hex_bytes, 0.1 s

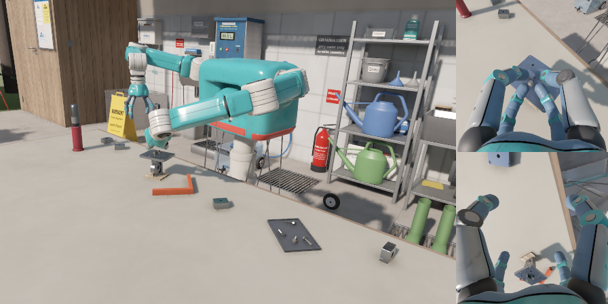R -360 291 1348, 1 100 0, 96 -1 -29, 107, tips 0 -60 123, 61 0 124, 0 60 124, -60 0 124. L -233 326 1074, -27 50 82, 56 -61 56, 16, tips 0 15 123, 15 0 123, 0 -15 123, -15 0 123. Base. Camera 470, 2 31 95, 100 -6 0

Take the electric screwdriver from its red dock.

8038017D98008008004528008178027D38008018007CD80183180080077584977189F76B80ADE5800800800800800800800800800800800800800800800
